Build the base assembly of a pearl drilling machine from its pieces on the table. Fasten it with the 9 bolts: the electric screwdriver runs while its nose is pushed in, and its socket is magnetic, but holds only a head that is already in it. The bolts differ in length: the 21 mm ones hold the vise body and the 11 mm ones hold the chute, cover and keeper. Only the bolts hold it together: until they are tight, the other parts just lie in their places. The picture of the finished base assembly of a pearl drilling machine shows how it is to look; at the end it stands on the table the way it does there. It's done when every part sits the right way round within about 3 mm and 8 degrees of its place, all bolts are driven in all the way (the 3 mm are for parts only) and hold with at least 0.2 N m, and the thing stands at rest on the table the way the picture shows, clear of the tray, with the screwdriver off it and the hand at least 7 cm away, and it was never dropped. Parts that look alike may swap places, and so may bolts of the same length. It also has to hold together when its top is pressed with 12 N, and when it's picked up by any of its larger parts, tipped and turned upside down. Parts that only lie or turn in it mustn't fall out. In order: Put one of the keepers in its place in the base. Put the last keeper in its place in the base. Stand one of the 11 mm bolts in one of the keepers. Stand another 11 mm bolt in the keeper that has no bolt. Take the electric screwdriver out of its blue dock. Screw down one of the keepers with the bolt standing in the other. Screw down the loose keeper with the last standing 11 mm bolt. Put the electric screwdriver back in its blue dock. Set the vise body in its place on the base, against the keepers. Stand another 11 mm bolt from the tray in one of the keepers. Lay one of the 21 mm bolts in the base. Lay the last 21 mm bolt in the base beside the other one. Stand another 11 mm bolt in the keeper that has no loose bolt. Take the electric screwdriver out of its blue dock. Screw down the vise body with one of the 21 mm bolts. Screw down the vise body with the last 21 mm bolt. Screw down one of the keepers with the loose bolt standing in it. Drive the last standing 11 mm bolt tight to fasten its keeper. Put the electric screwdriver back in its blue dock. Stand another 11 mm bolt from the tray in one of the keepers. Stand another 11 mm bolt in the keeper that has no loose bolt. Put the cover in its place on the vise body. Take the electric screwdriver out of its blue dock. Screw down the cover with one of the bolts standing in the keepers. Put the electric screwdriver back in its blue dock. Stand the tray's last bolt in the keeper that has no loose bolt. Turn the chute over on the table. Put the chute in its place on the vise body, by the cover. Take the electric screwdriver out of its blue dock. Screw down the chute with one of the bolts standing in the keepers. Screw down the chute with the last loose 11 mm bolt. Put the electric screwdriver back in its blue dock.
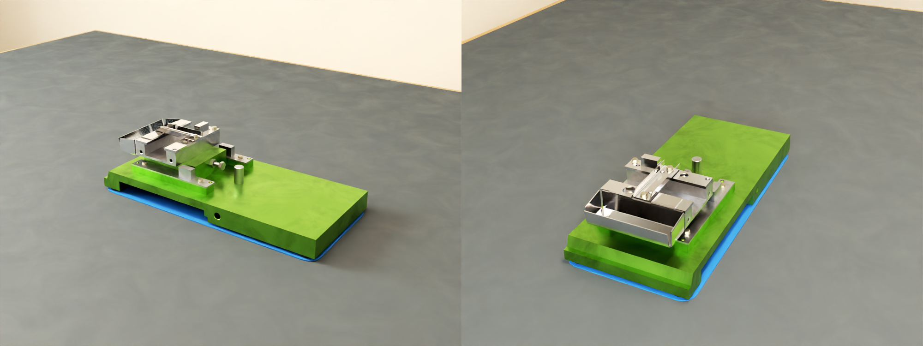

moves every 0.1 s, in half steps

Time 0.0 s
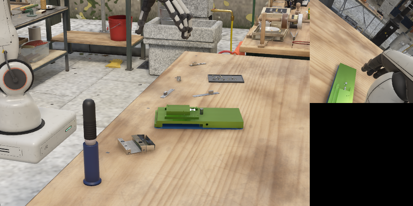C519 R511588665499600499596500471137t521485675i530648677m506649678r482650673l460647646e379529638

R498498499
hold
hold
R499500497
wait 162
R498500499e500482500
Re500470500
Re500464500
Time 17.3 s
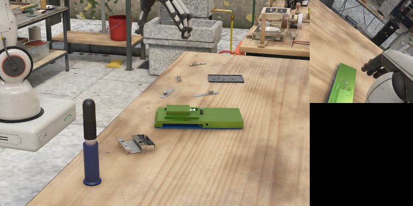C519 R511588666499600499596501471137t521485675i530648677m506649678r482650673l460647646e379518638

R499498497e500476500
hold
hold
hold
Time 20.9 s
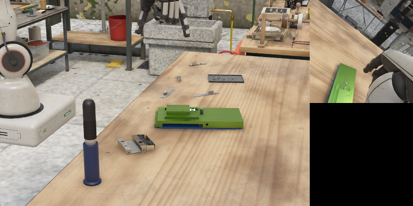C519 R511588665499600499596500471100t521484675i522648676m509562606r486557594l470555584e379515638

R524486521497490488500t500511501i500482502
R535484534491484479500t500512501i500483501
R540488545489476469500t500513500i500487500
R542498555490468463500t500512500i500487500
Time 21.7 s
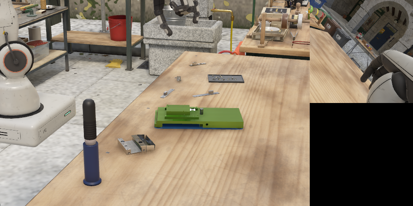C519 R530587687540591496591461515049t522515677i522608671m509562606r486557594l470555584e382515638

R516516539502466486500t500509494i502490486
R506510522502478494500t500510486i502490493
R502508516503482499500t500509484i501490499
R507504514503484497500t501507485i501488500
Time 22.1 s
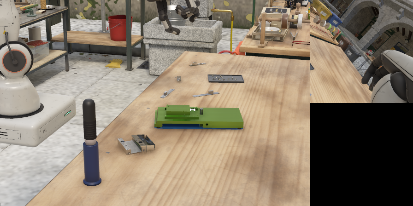C519 R532590694545589504583456533029t522528663i524594657m509562606r486557594l470555584e386514640

R507506514503484497500t502509491i501489500
R505508515503482499500t502510496i501494500
R502508516500482500500t501509499i500496500
R504514521498476504500t500506500i500498500
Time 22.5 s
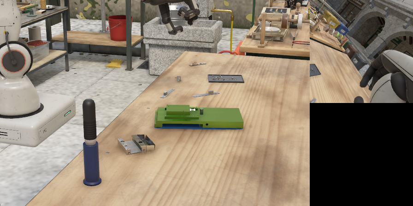C519 R534592699546588511578454543013t524539655i525585657m509562605r486557594l470555584e389514641

R502524527499468508500t500508500
R500532530499464513500t500500499i500498499
R495542537497456516500t501507496i502491495m500500497r500500497l500500498
R488556543493450523500t502514493i503483491m500499495r500500496l501500496
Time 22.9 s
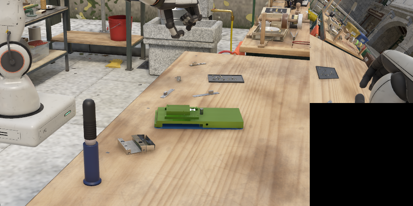C519 R533600707534592519566462564006t524545654i526581656m509562604r486557593l470555584e400515644

R480572543488450528500t503520491i504481489r500500496l501501496
R477580540487454531500t499497503i498509504m500500499r500500499l501500500
R478588532487462531500t499496505i498512506m500500503r500500503l500500503
R480592526488472529500
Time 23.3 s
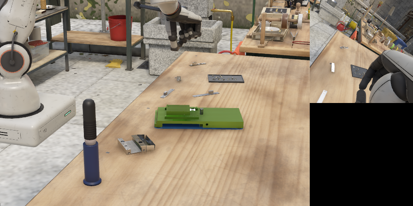C519 R527618715506599516547483587000t525551653i526580655m509561602r486557591l470556582e421519649

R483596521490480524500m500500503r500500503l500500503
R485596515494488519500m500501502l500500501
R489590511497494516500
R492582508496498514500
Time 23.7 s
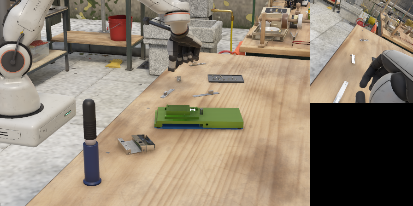C519 R523639718488599509539496592000t525550655i526583656m509561605r486557594l470556585e436527654

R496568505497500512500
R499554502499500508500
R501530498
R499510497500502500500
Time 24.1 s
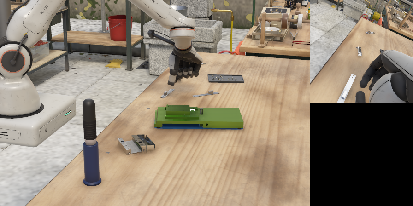C519 R523652719481598508538500592000t525550655i526583656m509561605r486557594l470556584e444533657

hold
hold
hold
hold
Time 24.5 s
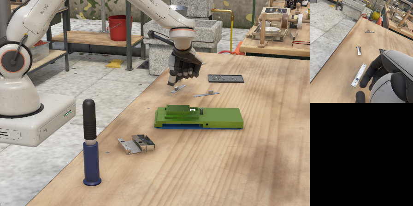C519 R523652719481598508539500592000t525550655i526583656m509561605r486557594l470556584e444533657

hold
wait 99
R499502508t500495500i499505500
R503510529t499489500i498510500
R507516546500504500500t500490500
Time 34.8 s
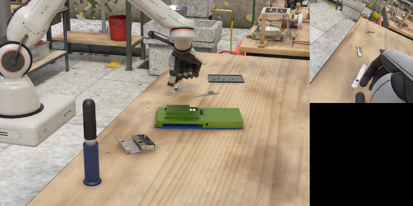C519 R523653721481598508539500592008t524546655i525588656m509561605r486557594l470556584e445534658

R509518551500508500500
R507522544501510498500
R507524540501510498500
R505524528501508498500
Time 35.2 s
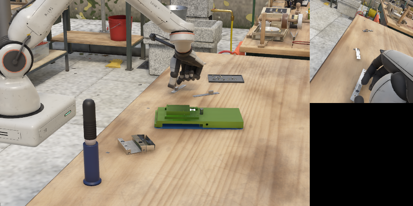C519 R525657731481598508544501590017t524539655i524593656m509561605r486557594l470556584e448538663

R502522516
R500516506
R499506502
hold
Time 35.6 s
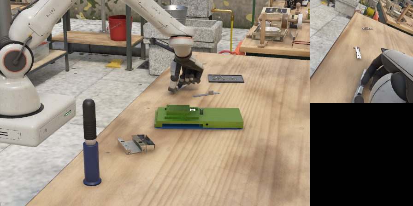C519 R526662734481598509546501589017t524539655i524593656m509561605r486557594l470556584e449540665

hold
R498498499
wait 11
R497500501
R499502502
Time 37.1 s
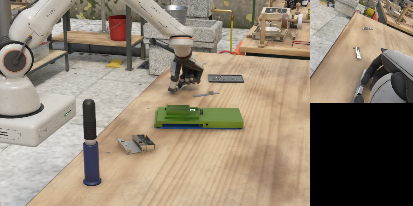C519 R526663735482598509546500589017t524539655i524593656m509561605r486557594l470556584e449540665

R499502502
R498502499
R496502498
R496502498
R498498499
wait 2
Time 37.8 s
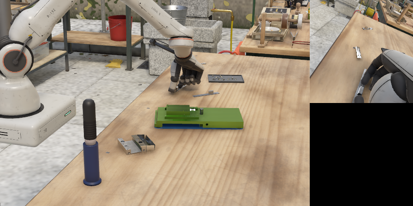C519 R526663735482598509546500589017t524540654i524594656m509561605r486557594l470556584e450540665

hold
hold
Ri500501500
hold
hold
hold
hold
Rt499501501
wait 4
Rt500499500
hold
R496498498t500504500i500495500
hold
Ri500495500
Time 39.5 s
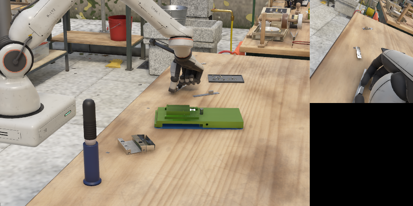C519 R526663735482598509546500589013t524542655i524591656m509561605r486557594l470556584e450540665

Rt500502500i500495500
Rt500502500i500495500
Rt500502500i500495500
Rt500503500i500495500
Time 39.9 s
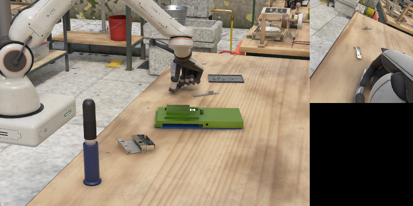C519 R526663735482598509546500589006t524546655i525585657m509561605r486557594l470556584e450540665

Rt500504500i501495500
Rt500499500i500499500
Rt501501498i501497498m500500499r500500499
Rt501504497i501495496m500500496r500500496l501500496
Rt501507497i501493496m500500495
